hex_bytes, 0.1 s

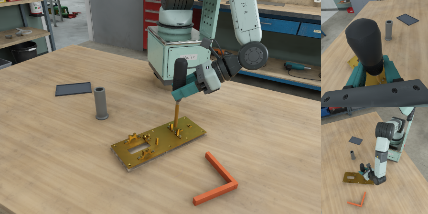R 62 327 616, -85 53 6, 6 -2 100, 41. Camera 506, 2 53 85, 100 -4 0

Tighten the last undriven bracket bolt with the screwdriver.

7E380380D800800800FC3
